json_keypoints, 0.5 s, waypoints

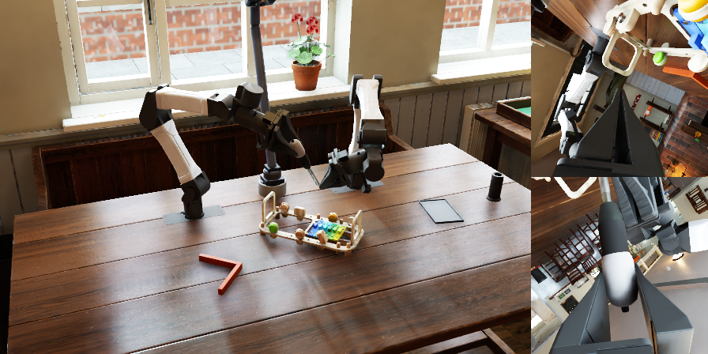R 282 -30 284, 62 73 -31, -59 68 44, 34. L 276 64 141, -39 -82 -42, 92 -31 -24, 2. Camera 1708 -642 952, -84 30 -44, 34 94 -1
{"right": {"points": [208.2, -117.1, 320.6, 297.9, -48.3, 272.1, 266.2, -11.6, 295.7]}, "left": {"points": [322.5, 161.6, 191.6, 285.9, 60.1, 138.0, 265.7, 66.9, 143.3]}}

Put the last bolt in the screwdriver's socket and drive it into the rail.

{"right": {"points": [208.1, -117.3, 321.6, 295.0, -45.3, 275.3, 269.1, -15.2, 294.6]}, "left": {"points": [322.5, 161.6, 193.6, 285.0, 60.4, 140.3, 266.6, 66.6, 145.1]}}
